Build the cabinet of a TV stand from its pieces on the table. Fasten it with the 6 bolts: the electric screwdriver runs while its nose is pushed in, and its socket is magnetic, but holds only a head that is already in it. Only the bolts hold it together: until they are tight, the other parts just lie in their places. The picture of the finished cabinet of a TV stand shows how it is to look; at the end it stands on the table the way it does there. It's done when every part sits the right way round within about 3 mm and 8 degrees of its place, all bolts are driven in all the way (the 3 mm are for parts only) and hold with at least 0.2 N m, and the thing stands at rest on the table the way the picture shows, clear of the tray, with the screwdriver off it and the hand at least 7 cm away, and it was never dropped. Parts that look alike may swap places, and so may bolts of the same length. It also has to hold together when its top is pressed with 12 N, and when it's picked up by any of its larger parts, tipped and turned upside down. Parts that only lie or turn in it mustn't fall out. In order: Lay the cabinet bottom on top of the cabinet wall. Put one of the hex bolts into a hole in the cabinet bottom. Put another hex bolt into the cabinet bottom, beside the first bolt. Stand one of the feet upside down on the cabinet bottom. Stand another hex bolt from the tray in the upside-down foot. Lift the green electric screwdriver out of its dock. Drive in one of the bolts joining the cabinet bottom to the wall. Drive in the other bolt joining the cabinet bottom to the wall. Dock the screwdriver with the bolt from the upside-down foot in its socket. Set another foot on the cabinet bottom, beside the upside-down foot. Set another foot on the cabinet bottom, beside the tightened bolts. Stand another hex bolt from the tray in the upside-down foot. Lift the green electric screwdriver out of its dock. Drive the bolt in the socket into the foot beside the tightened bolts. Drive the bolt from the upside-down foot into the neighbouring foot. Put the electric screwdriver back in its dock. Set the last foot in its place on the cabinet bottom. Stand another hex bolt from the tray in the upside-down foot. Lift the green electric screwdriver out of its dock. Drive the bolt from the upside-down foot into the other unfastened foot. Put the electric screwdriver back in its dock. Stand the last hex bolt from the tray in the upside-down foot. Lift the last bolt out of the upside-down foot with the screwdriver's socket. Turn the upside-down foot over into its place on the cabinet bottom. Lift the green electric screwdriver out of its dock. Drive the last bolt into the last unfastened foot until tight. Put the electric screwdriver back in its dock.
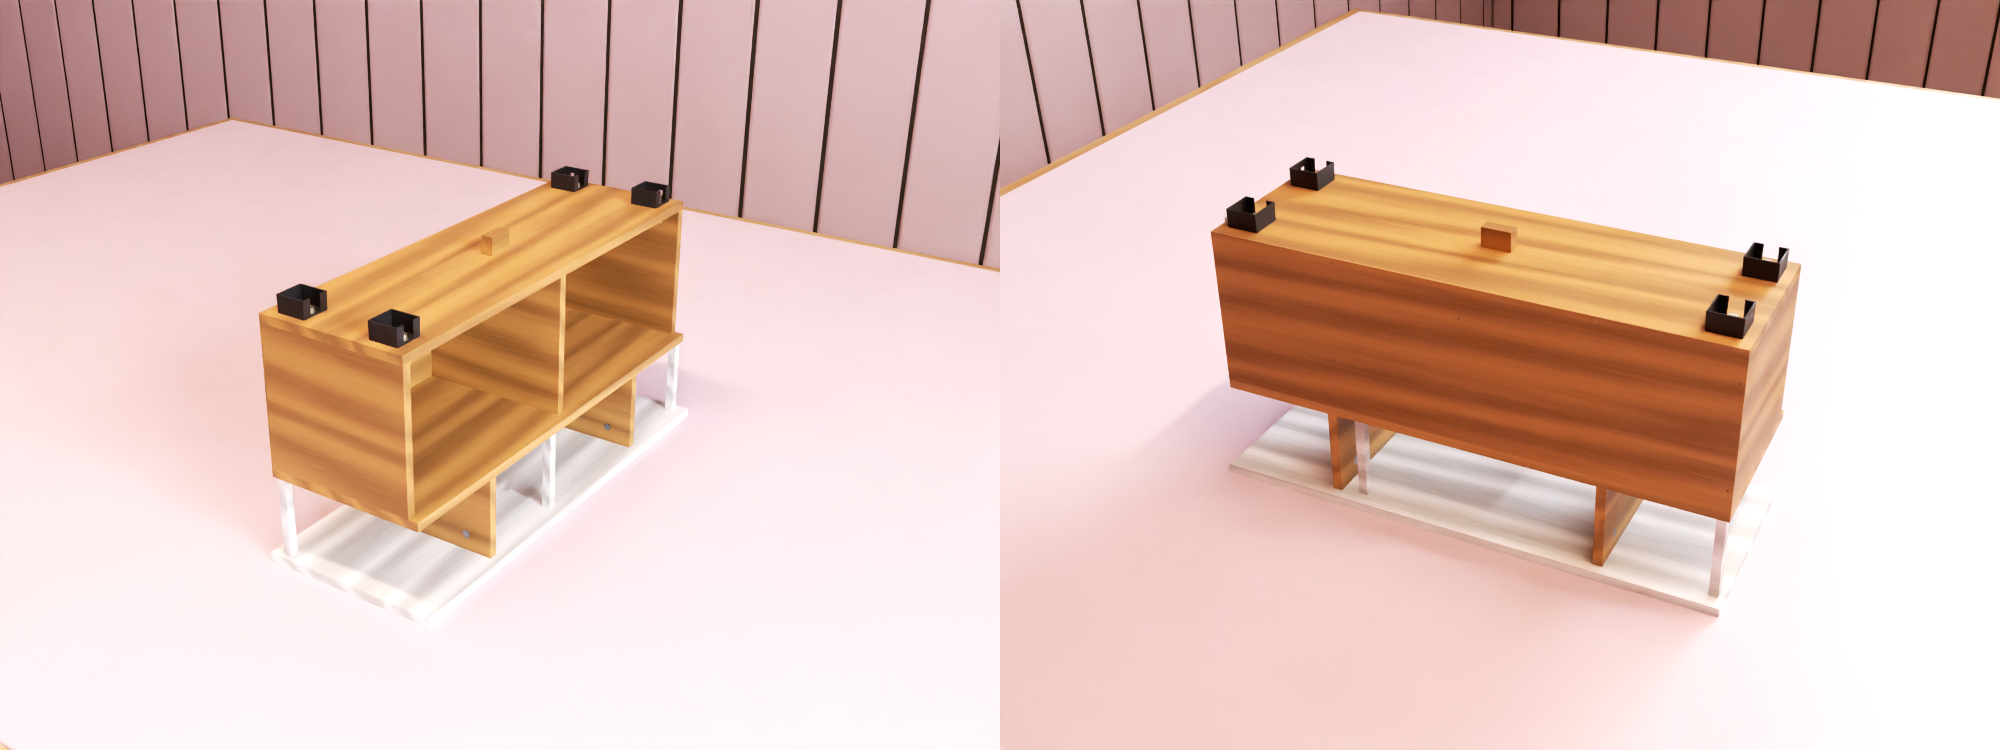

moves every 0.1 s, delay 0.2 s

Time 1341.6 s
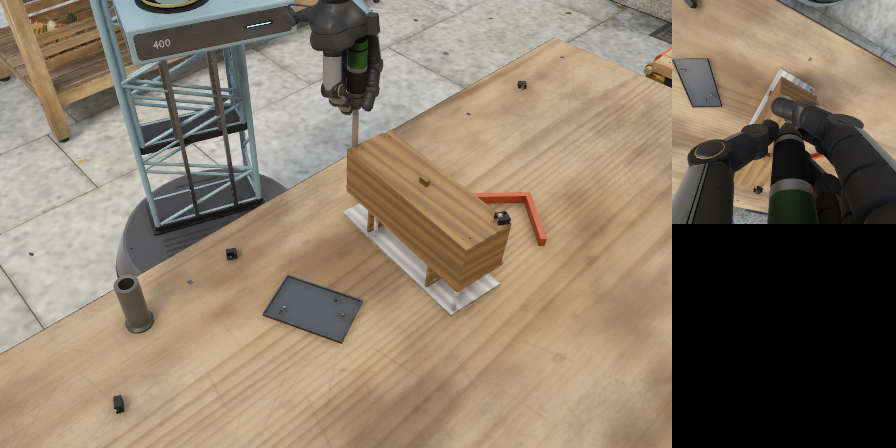C545 R508651480514599494546500589019t500483676i530495674m500526678r470499677e430504535

hold
hold
hold
hold
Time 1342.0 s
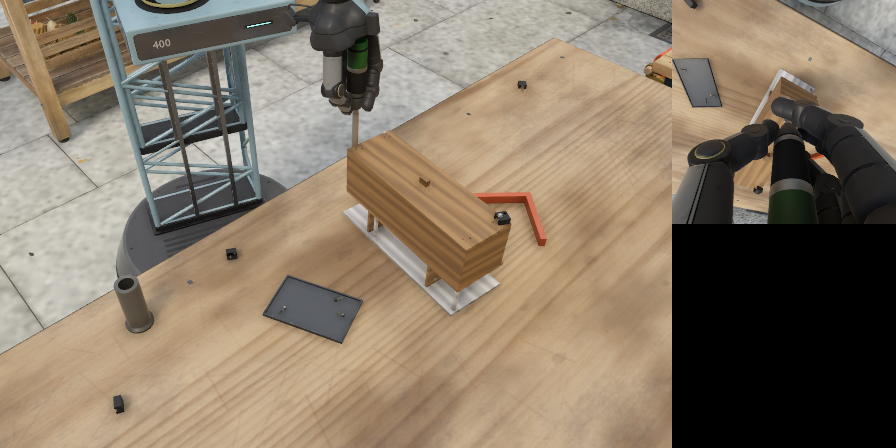C545 R508651480514599494546500589019t500483676i530495674m500526678r470499677e430504535

hold
hold
hold
hold
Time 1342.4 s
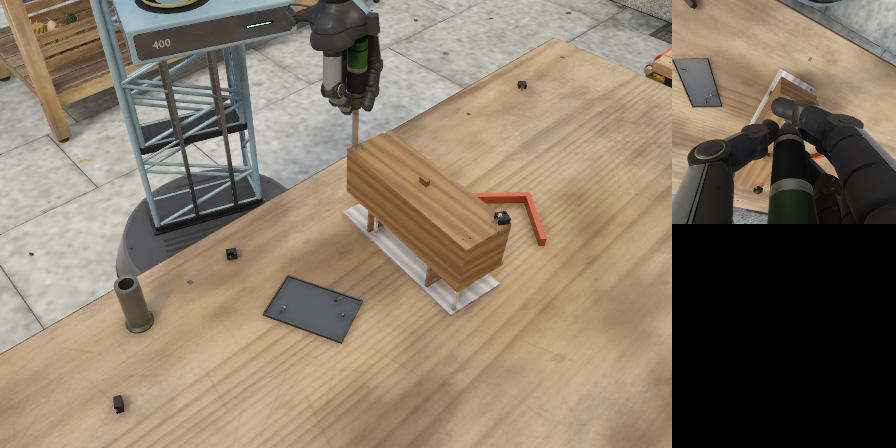C545 R508651480514599494546500589019t500483676i530495674m500526678r470499677e430504535

hold
hold
hold
hold
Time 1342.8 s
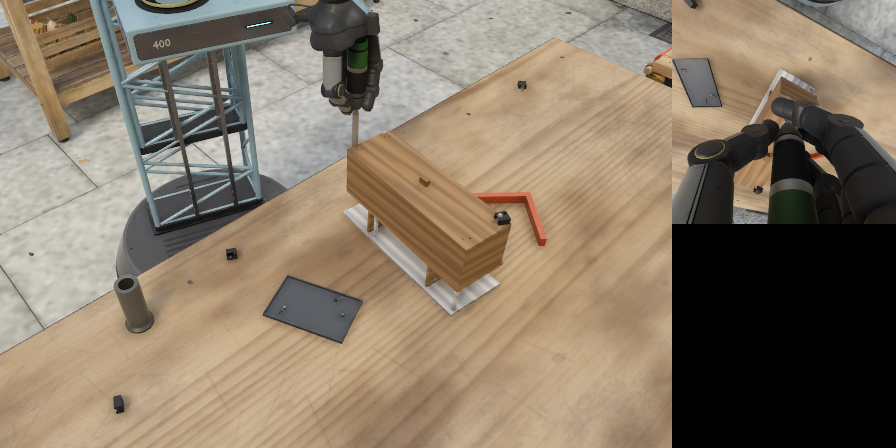C545 R508651480514599494546500589019t500483676i530495674m500526678r470499677e430504535

hold
hold
hold
hold
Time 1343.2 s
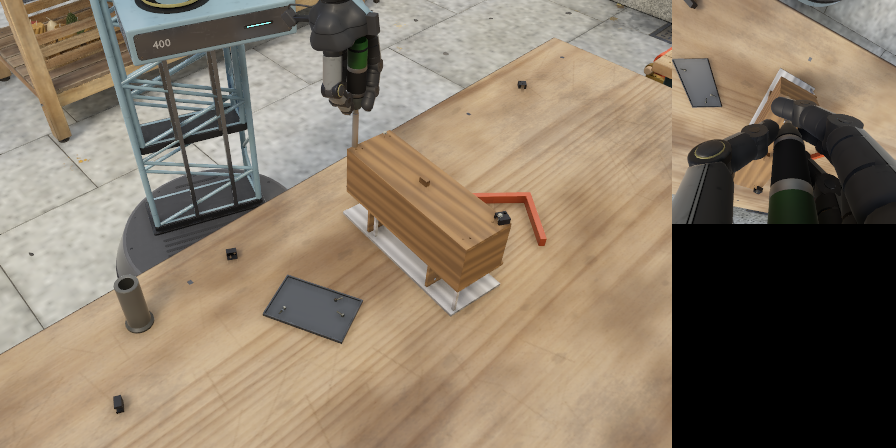C545 R508651480514599494546500589019t500483676i530495674m500526678r470499677e430504535

hold
hold
hold
hold
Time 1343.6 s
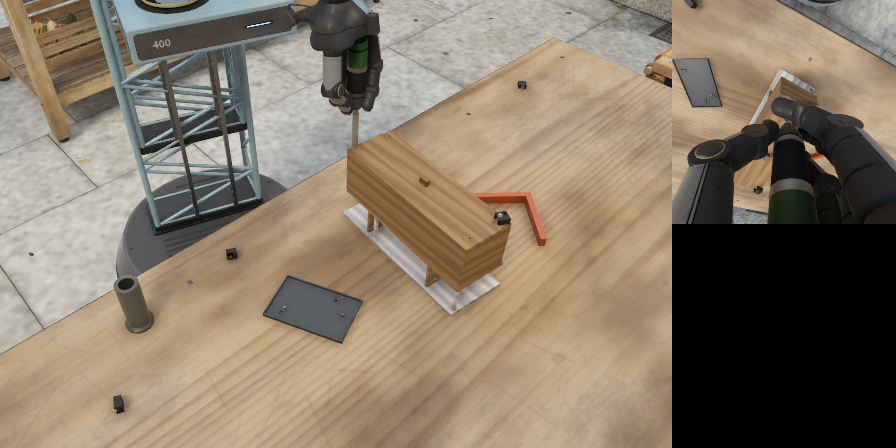C545 R508651480514599494546500589019t500483676i530495674m500526678r470499677e430504535

hold
hold
hold
hold
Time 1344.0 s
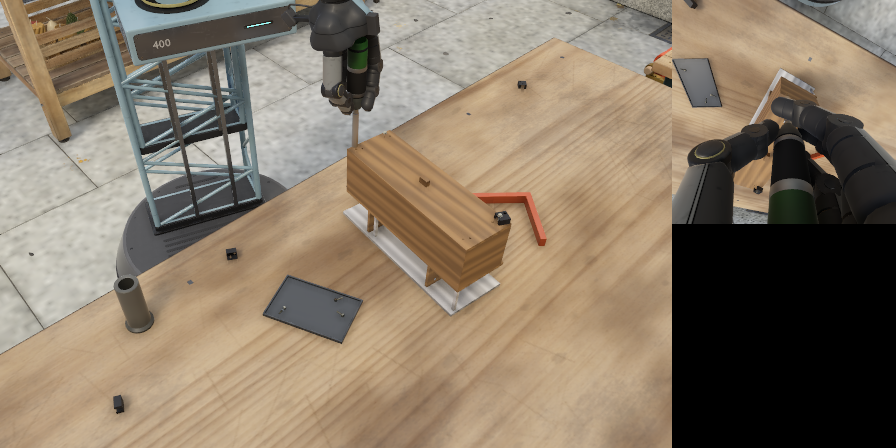C545 R508651480514599494546500589019t500483676i530495674m500526678r470499677e430504535

hold
hold
hold
hold
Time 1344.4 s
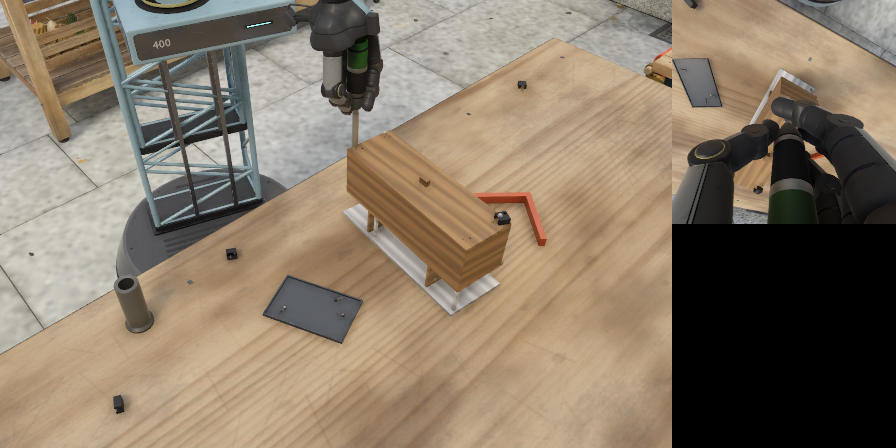C545 R508651480514599494546500589019t500483676i530495674m500526678r470499677e430504535

hold
hold
hold
hold
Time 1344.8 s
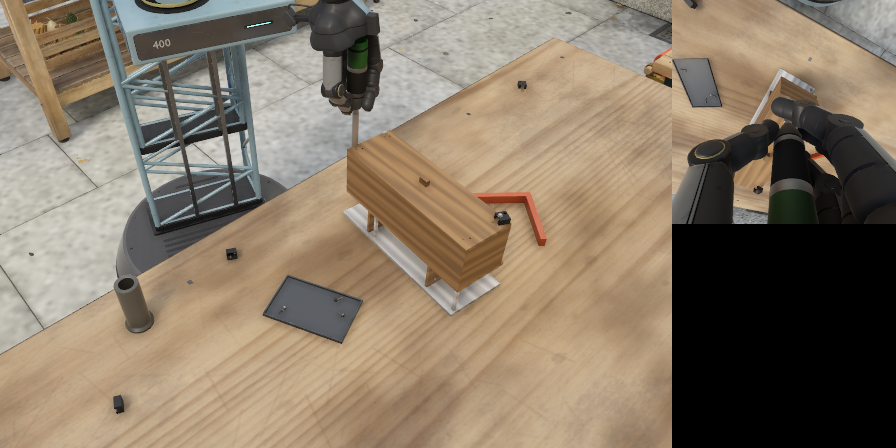C545 R508651480514599494546500589019t500483676i530495674m500526678r470499677e430504535

hold
hold
hold
hold
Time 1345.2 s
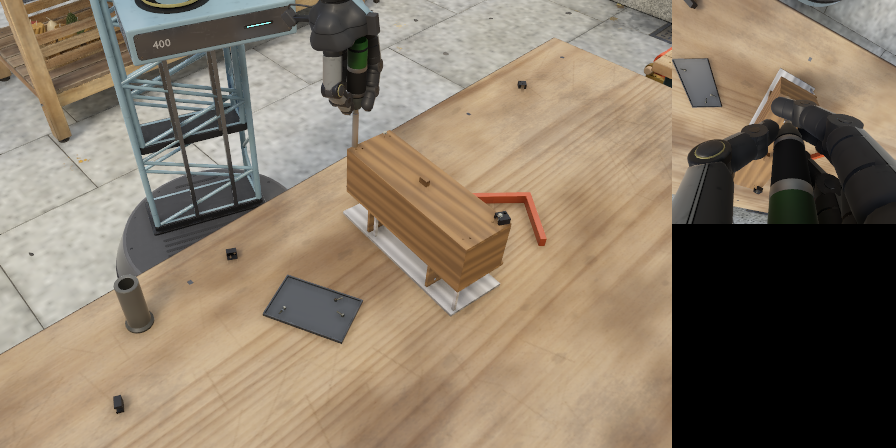C545 R508651480514599494546500589019t500483676i530495674m500526678r470499677e430504535

hold
hold
hold
hold
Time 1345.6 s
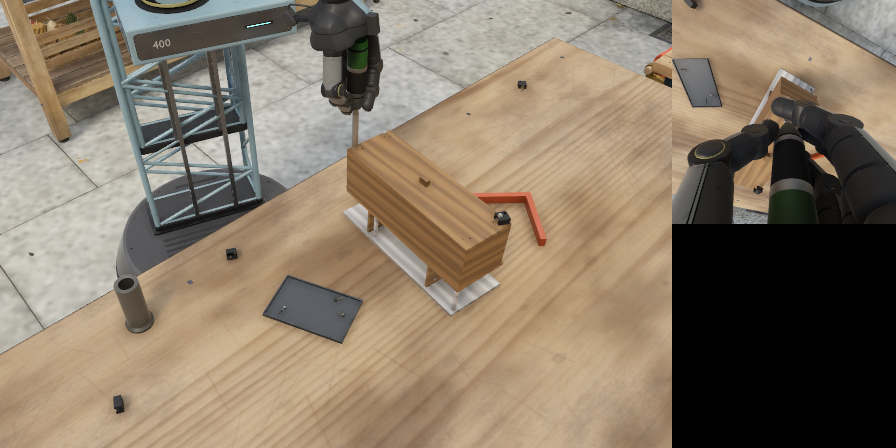C545 R508651480514599494546500589019t500483676i530495674m500526678r470499677e430504535

hold
hold
hold
hold
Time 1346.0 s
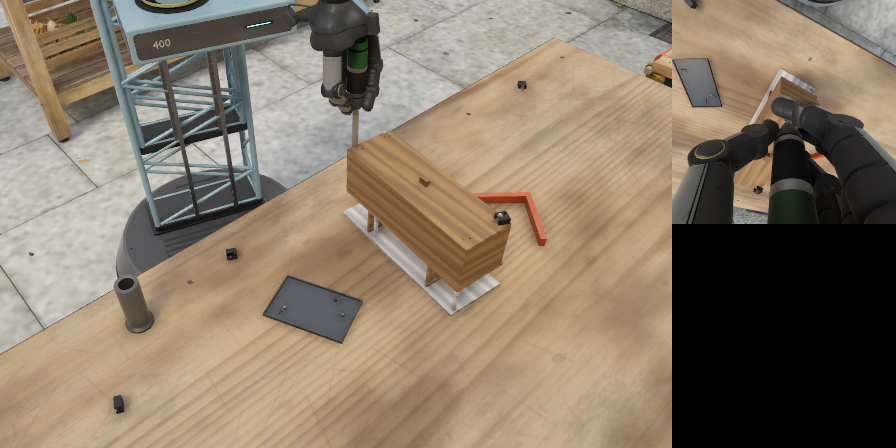C545 R508651480514599494546500589019t500483676i530495674m500526678r470499677e430504535

hold
hold
hold
hold
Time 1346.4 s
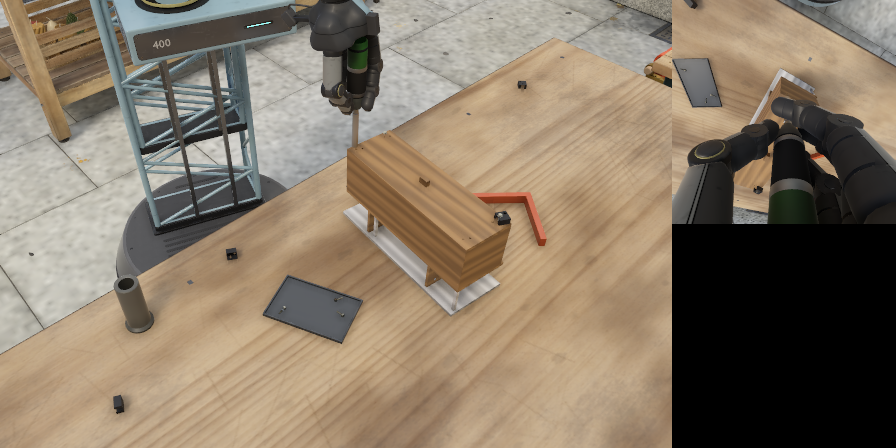C545 R508651480514599494546500589019t500483676i530495674m500526678r470499677e430504535

hold
hold
hold
hold
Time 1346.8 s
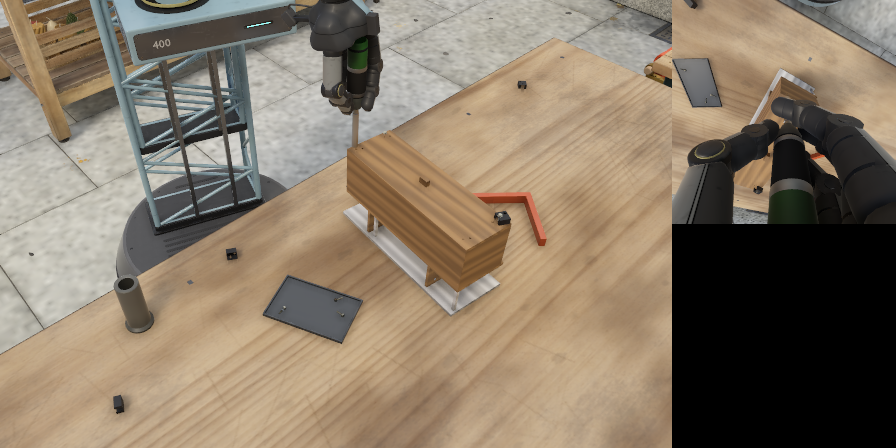C545 R508651480514599494546500589019t500483676i530495674m500526678r470499677e430504535

hold
R500503500
hold
R500503500
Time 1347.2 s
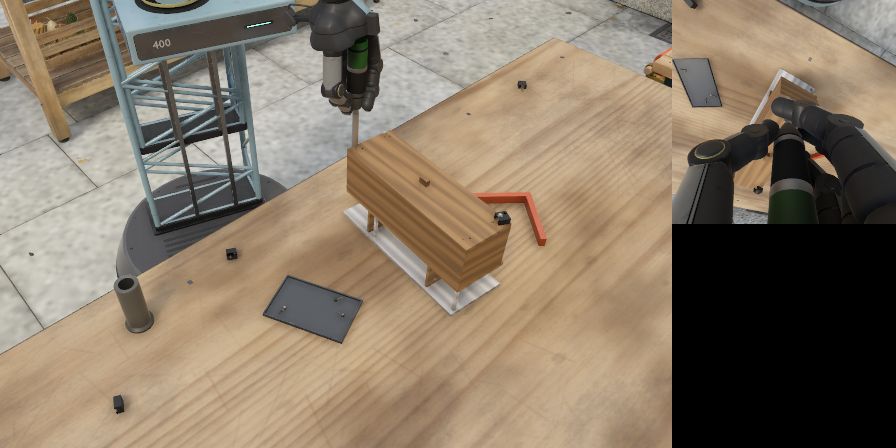C545 R508651480514599494546500589019t500483676i530495674m500526678r470499677e430504534

hold
R500503500
hold
R500503500
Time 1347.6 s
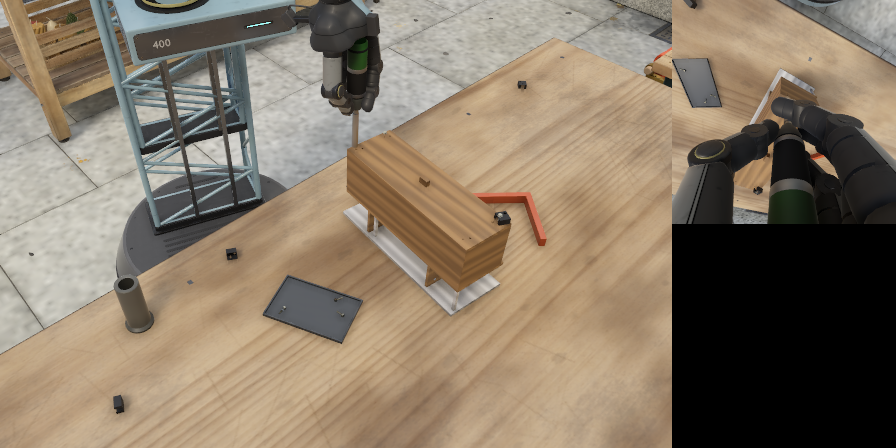C545 R508651480514599494546499589019t500483676i530495674m500526678r470499677e430504534

R500503500
hold
R500503500
hold
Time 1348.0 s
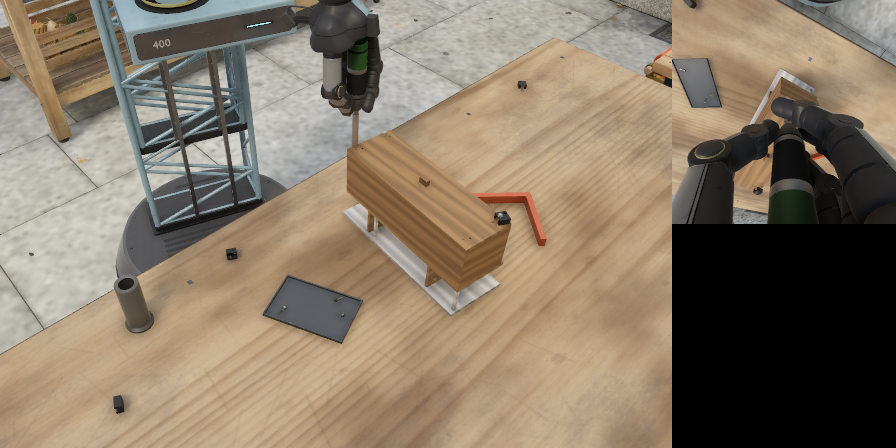C545 R508651479514599494546499589019t500483676i530495674m500526678r470499677e431504534

R500504500
hold
Rr500495497
Rm500482494r500493497
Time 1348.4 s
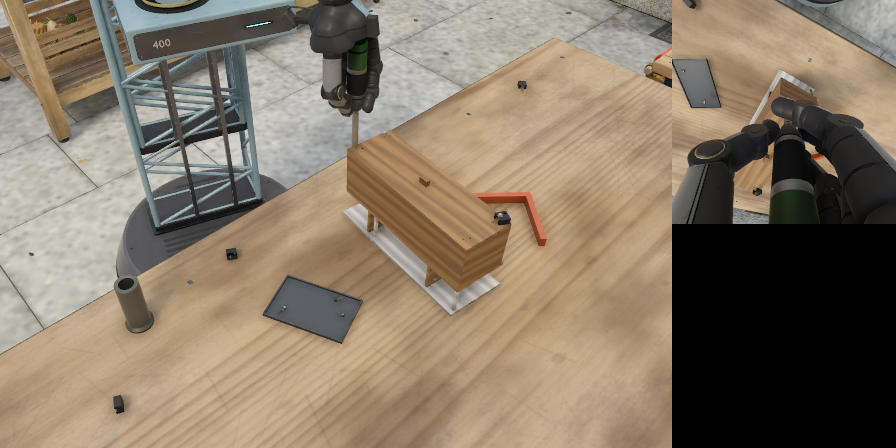C545 R507652480513599494545499589019t500483675i530495674m500525678r470502678e431504533

Rr500494497
hold
hold
hold
hold
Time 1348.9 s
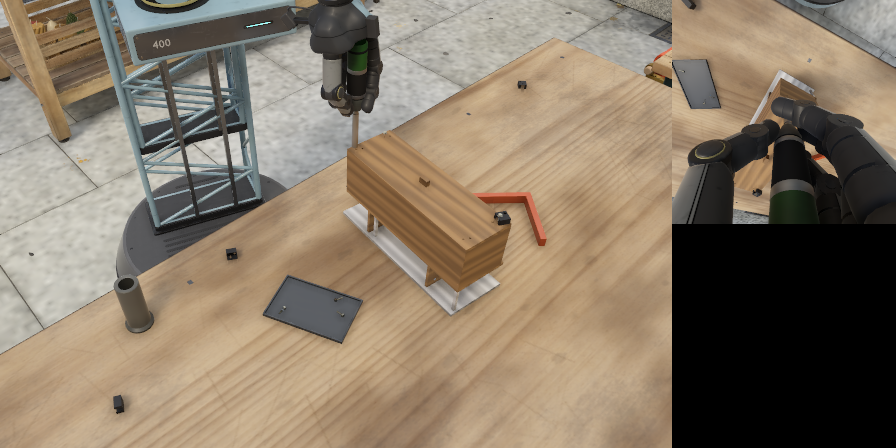C545 R507652480513599494546499589019t500483675i530495674m500525678r470501677e431504533

hold
hold
hold
hold
hold
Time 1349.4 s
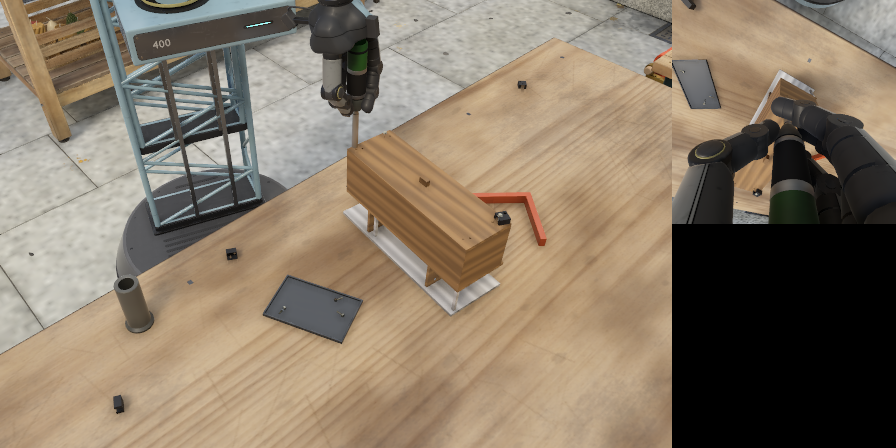C545 R507652480513599494546499589019t500483675i530495674m500525678r470501677e431504533

hold
hold
hold
hold
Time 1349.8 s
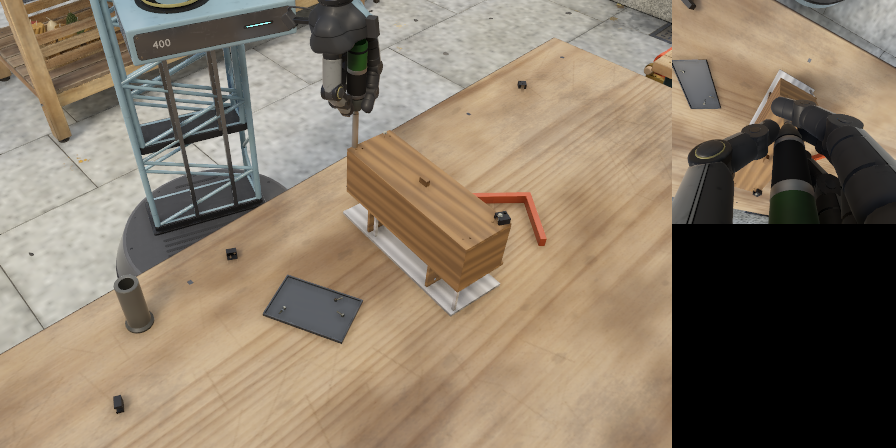C545 R507652480513599494546499589019t500483675i530495674m500525678r470501677e431504533

hold
hold
hold
hold
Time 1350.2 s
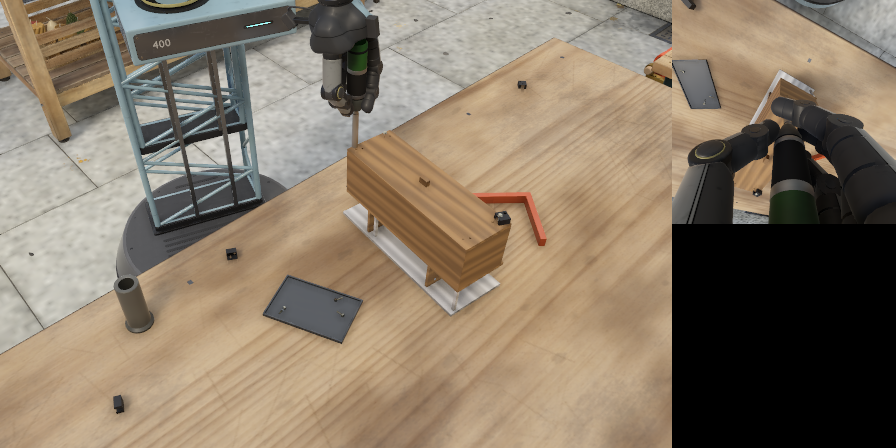C545 R507652480513599494546499589019t500483675i530495674m500525678r470501677e431504533

hold
hold
hold
hold
hold
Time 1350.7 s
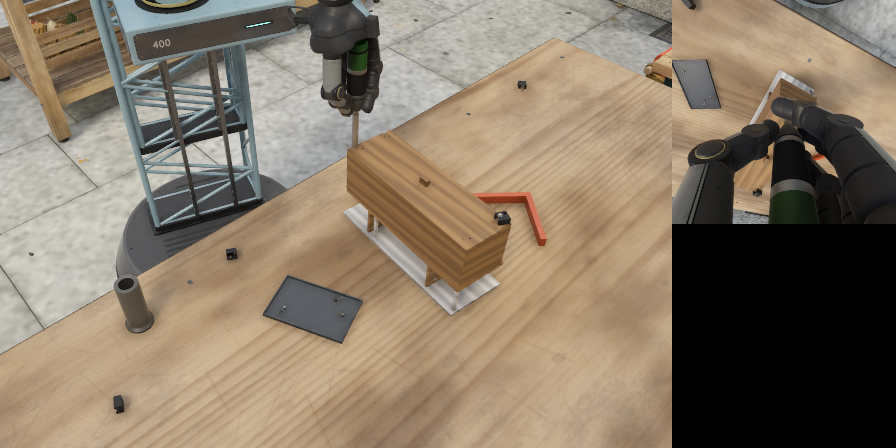C545 R507652480513599494546499589019t500483675i530495674m500525678r470501677e431504533

hold
Rt500515494
hold
hold
hold
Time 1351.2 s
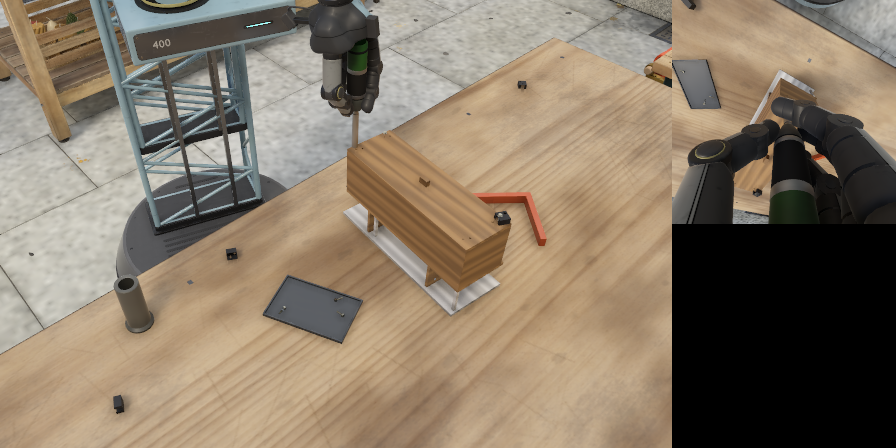C545 R507652480513599494546499589019t500483675i530495674m500525678r470501677e431504533

hold
hold
hold
hold
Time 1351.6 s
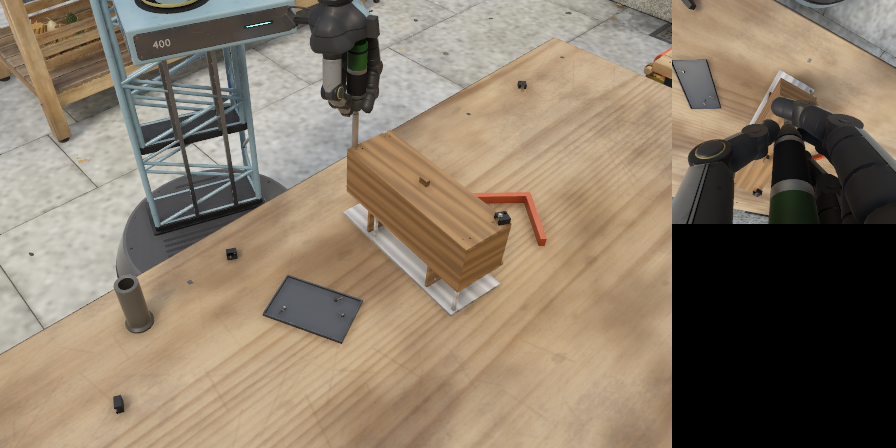C545 R507652480513599494546499589019t500483676i530495674m500525678r470501677e431504533

hold
hold
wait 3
Rr500493497
hold
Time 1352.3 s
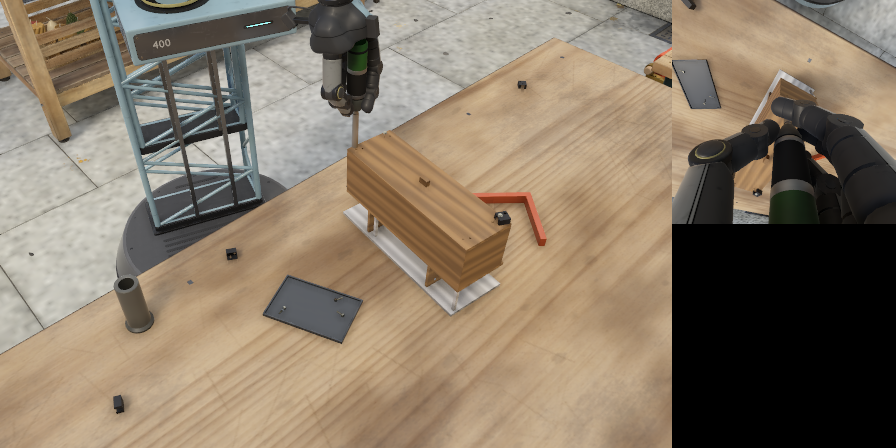C545 R507652480513599494546499589019t500483676i530495674m500525678r470501677e431504533

hold
hold
hold
hold
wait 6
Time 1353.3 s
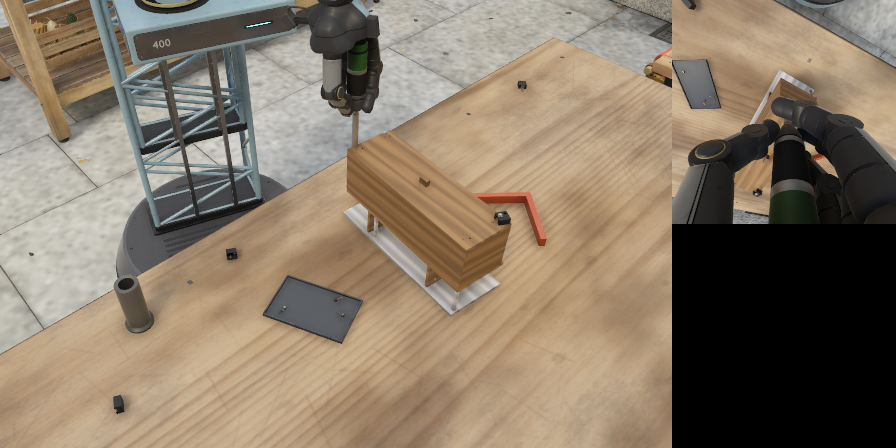C545 R507652480513599494546499589019t500483676i530495674m500525678r470500677e431504533

hold
hold
hold
hold
hold
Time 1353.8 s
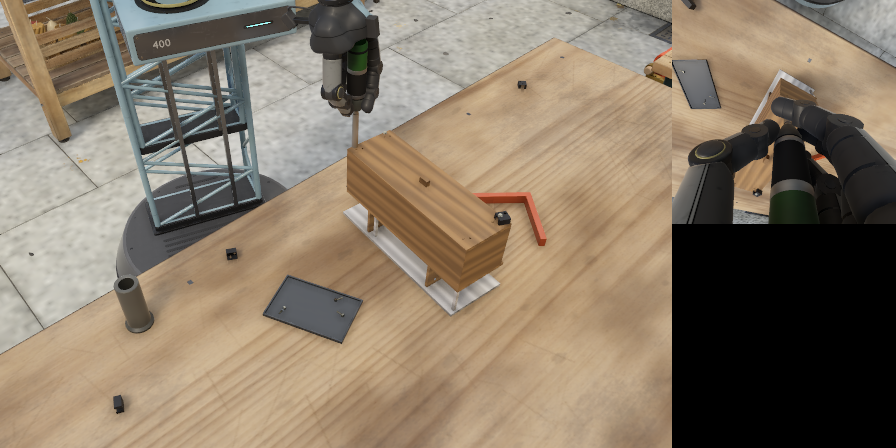C545 R507652480513599494546499589019t500483676i530495674m500525678r470500677e431504533

hold
hold
hold
hold
hold
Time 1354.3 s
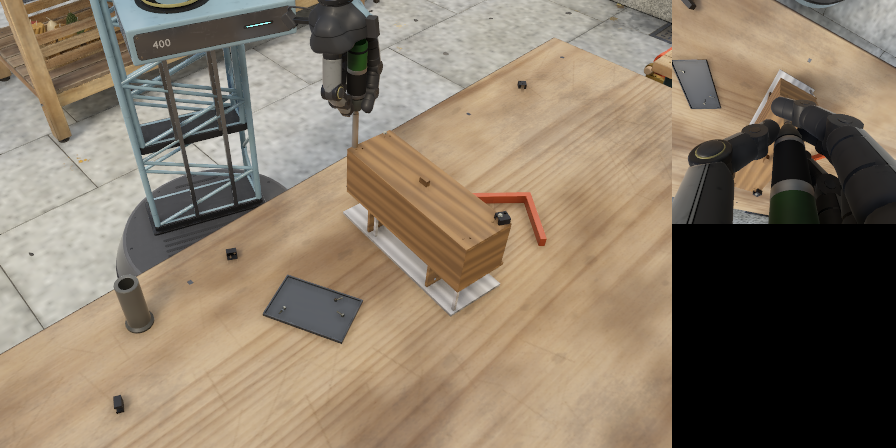C545 R507652480513599494546499589019t500483676i530495674m500525678r470500677e431504533

hold
hold
hold
hold
